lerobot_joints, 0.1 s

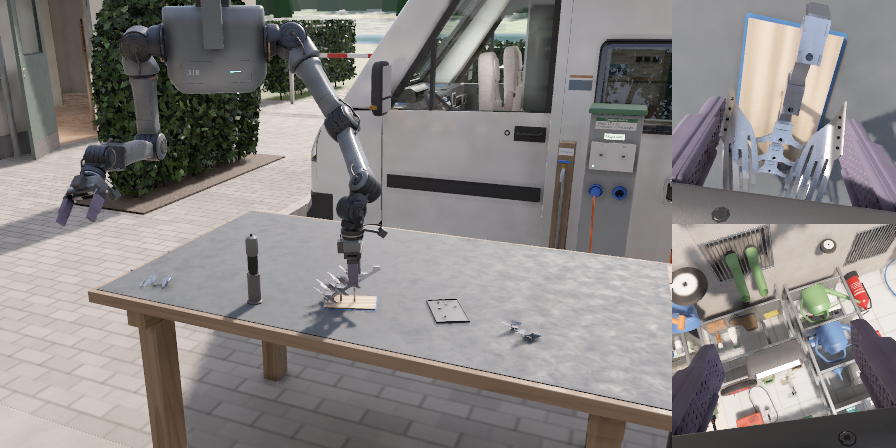R joints -11 -1 13 112 0 -51 17, 508 -369 312, 74 -20 -65, 41 89 19, 94. L joints 30 29 -32 41 -53 -44 -42, 489 398 90, 0 4 -100, 98 -21 -1, 83. Torso joints 666. Base. Camera 2205 169 820, -95 10 -31, 11 99 -1
{"right_j1.pos": -11.5, "right_j2.pos": -0.7, "right_j3.pos": 13.0, "right_j4.pos": 112.2, "right_j5.pos": 0.4, "right_j6.pos": -50.8, "right_j7.pos": 16.9, "right_grip.pos": 100, "left_j1.pos": 30.3, "left_j2.pos": 28.6, "left_j3.pos": -31.5, "left_j4.pos": 41.2, "left_j5.pos": -52.9, "left_j6.pos": -43.8, "left_j7.pos": -41.6, "left_grip.pos": 89, "t1.pos": 665.8, "forward.pos": 0.0, "left.pos": 0.0, "turn_left.pos": 0.0}

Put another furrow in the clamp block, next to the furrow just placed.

{"right_j1.pos": -11.4, "right_j2.pos": -0.6, "right_j3.pos": 13.2, "right_j4.pos": 112.2, "right_j5.pos": 0.1, "right_j6.pos": -50.9, "right_j7.pos": 17.0, "right_grip.pos": 100, "left_j1.pos": 31.2, "left_j2.pos": 28.1, "left_j3.pos": -30.8, "left_j4.pos": 38.7, "left_j5.pos": -53.5, "left_j6.pos": -41.8, "left_j7.pos": -43.0, "left_grip.pos": 78, "t1.pos": 665.7, "forward.pos": -0.1, "left.pos": 0.0, "turn_left.pos": 0.0}
